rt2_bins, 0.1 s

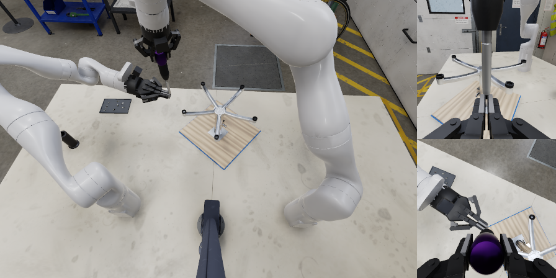R 445 187 1171, 30 15 -94, 43 -90 0, 37. L 449 210 988, -17 -97 -17, -99 17 0, 2. Camera -93 4 1570, 51 3 -86, 6 -100 0

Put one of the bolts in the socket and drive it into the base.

0 128 128 128 128 128 128 175 128 127 128 120 131 128 255
